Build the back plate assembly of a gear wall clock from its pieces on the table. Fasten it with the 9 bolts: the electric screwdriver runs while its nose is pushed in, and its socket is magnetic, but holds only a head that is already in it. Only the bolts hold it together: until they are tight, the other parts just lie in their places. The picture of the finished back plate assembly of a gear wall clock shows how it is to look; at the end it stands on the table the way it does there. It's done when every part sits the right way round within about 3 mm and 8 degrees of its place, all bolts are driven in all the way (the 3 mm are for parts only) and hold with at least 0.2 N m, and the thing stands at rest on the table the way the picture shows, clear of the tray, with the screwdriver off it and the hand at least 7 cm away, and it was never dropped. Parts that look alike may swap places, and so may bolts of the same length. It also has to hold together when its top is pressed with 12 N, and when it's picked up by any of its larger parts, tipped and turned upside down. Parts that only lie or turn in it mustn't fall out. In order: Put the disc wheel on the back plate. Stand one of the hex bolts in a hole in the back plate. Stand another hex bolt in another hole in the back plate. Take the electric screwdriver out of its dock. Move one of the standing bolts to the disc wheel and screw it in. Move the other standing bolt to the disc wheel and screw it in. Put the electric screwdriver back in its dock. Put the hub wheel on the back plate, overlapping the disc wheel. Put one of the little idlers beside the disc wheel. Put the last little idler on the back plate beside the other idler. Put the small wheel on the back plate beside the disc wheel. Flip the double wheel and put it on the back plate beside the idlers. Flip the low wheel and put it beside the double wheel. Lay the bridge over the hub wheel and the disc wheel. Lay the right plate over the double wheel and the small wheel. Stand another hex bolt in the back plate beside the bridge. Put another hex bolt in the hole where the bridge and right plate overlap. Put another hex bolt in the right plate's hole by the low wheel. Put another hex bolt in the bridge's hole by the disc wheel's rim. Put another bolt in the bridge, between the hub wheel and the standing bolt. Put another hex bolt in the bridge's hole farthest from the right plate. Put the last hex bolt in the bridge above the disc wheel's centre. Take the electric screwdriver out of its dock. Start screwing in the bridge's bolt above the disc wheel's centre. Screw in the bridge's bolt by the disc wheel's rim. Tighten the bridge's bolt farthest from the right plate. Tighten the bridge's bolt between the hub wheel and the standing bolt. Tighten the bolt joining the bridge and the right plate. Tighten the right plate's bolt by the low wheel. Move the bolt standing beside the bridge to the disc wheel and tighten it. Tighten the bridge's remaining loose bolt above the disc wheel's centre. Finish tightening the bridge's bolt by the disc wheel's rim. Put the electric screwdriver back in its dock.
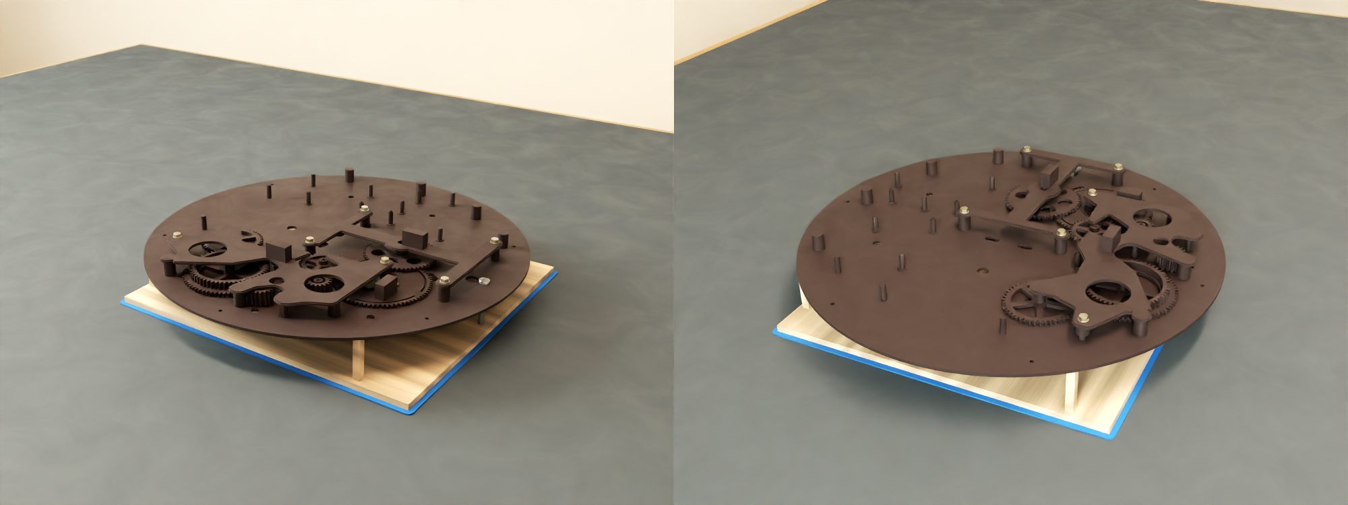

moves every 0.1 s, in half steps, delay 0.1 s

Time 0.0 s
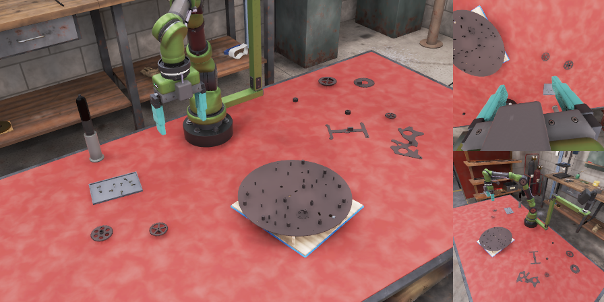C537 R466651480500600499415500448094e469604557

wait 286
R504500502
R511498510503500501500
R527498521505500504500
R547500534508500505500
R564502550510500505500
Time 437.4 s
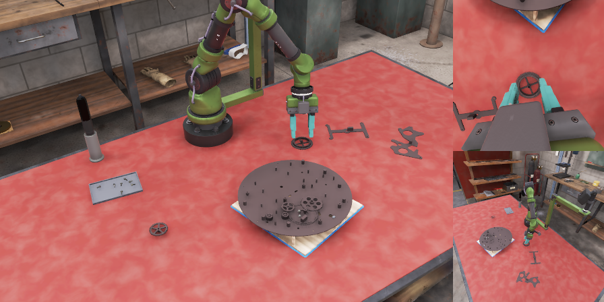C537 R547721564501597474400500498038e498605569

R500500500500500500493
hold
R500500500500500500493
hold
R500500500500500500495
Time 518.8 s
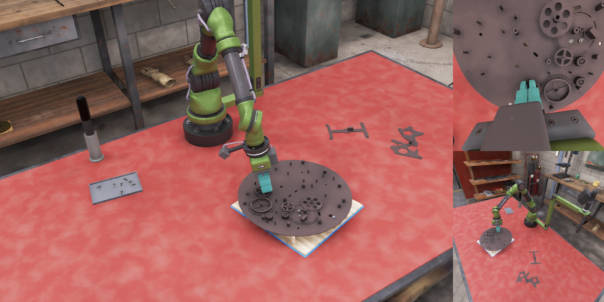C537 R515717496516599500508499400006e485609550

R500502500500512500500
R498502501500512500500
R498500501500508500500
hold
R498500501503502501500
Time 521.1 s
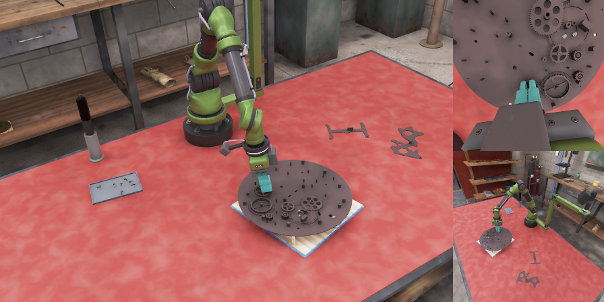C537 R515717496516599499500499400006e486608551

R498502504502488499500
R499502503501488502500
R499502503501488502500
R499500503503488501500
R499500503502488499500
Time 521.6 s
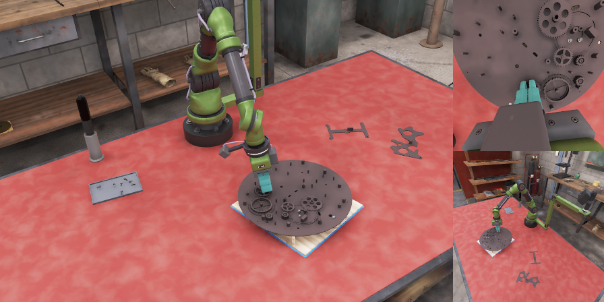C537 R515717496516599501511499401006e485609550

R501500502500488500500
R501500502500488500500
R499502503500488500500
R498502501500488500500
R498502501501488502500
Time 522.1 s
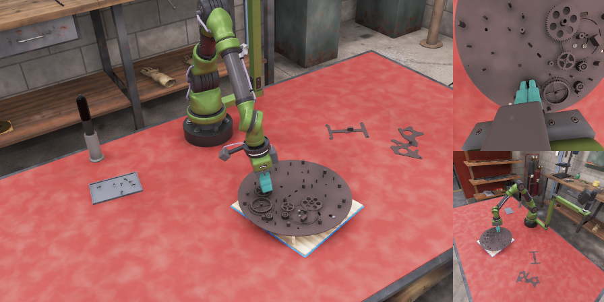C537 R515717497516599502522499403006e484609549

R498502501501490502500
R498502501500490500500
R498502501500490500500
R498500501500492500500
hold
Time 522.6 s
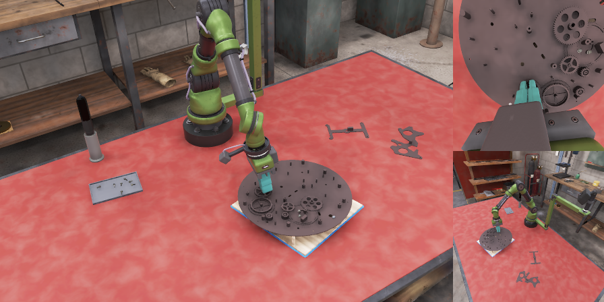C537 R515717497515599504532499405006e484609548

hold
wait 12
R500498500
R500494500
R500492500500504500500
R500496500500508500500
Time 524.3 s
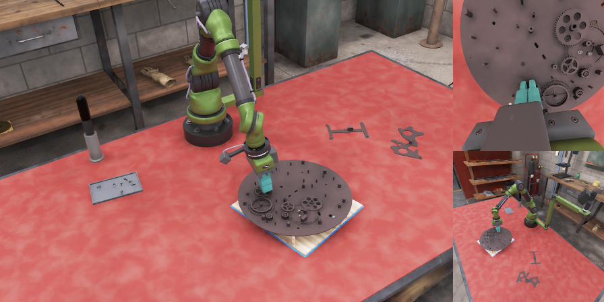C537 R515716497516599504532499405006e484609549

R500500500500510500500
R500500500500512500500
R500502500500512500500
R500502500500512500500
R500502500500512500500
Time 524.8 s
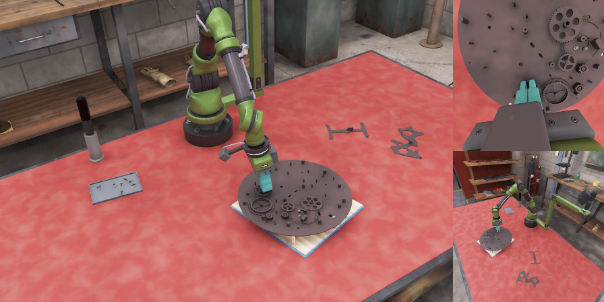C537 R515717497516599502522499403006e484609550

R500502500503512501500
R502502499503510501500
R502502499500510500500
R502500499500512500500
R500500500500512500500
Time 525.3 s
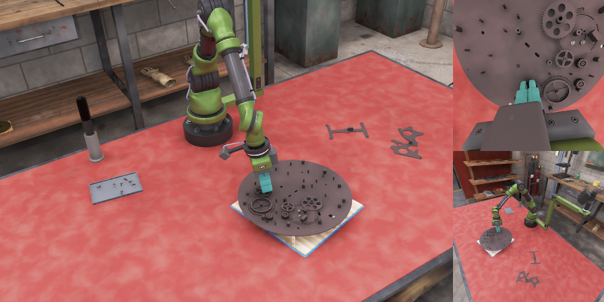C537 R516717496516599501511499401006e485609550

R500502500500512500500
R500502500500512500500
R500502500500510500500
R500500500500510500500
R500500500500508500500
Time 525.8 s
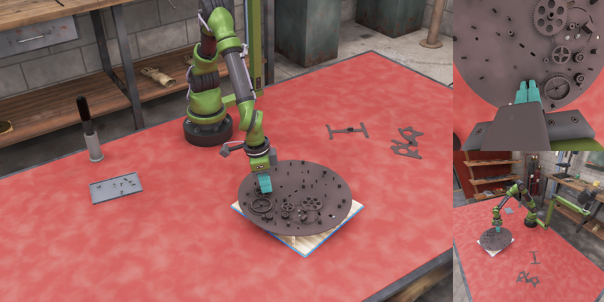C537 R516717496516599499500499400006e486609551

hold
R500500500
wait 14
R500498500
R500494500
R500494500500498500500
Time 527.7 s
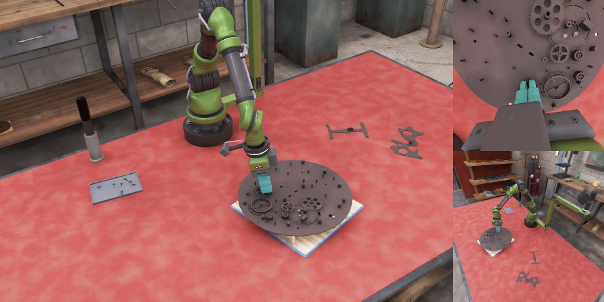C537 R516717496516599499498499400006e486608551

R498498501500492500500
R499500503500488500500
R501502502500488500500
R501502502500490500500
R499502503500490500500
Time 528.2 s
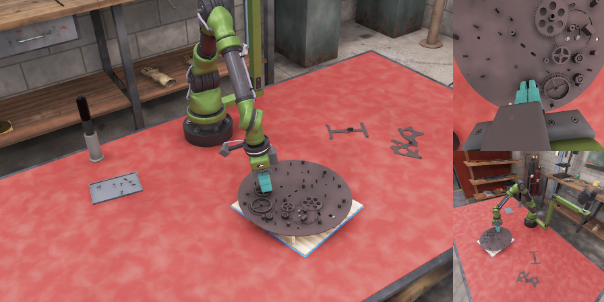C537 R516717496516599500508499400006e485608551

R499502503500488500500
R499502503503488501500
R498502501503490501500
R498502501500490500500
R498502501500488500500
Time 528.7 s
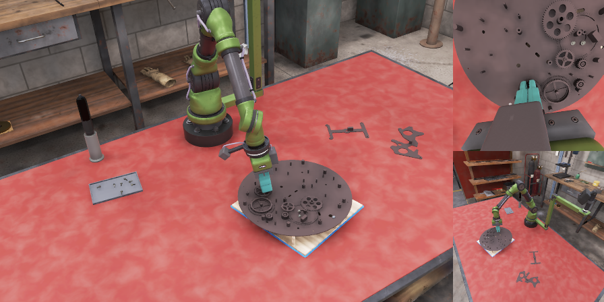C537 R515717497516599502517499401006e484609549

R498502501500488500500
R499502503500488500500
R499500503500488500500
R499500503501490502500
R499502503501490502500
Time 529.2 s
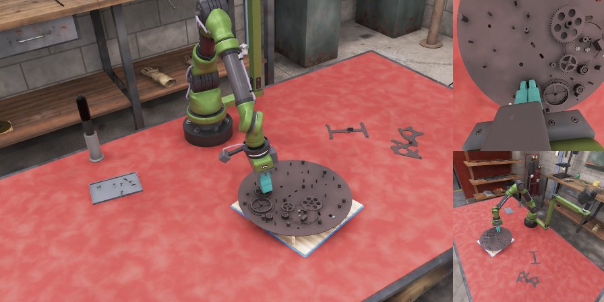C537 R515717497516599504528499404006e484609549

R499502503500492500500
hold
hold
hold
hold
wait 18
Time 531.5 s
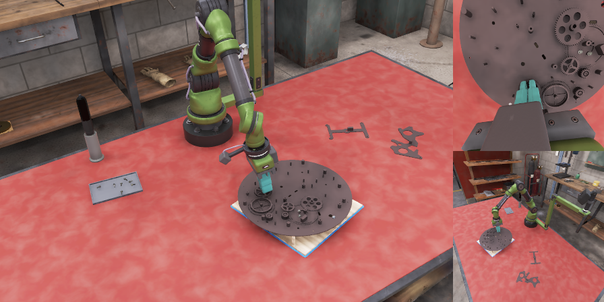C537 R515717497516599504532499405006e484609548

hold
hold
hold
hold
hold
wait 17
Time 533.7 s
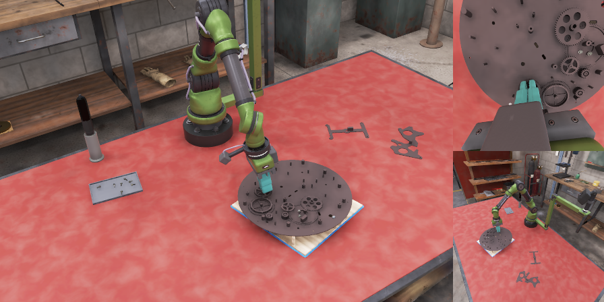C537 R515717497516599504532499405006e484609548

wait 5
R498498501
R498496501
R498494501
R498494501
R498496501501496502500
R498496501501488502500
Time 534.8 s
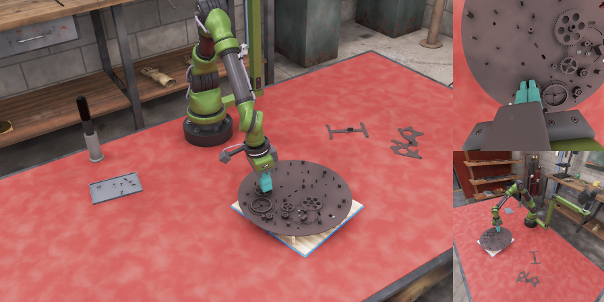C537 R515716497516599504534499406006e483609549

R498498501500488500500
R498498501
hold
hold
hold
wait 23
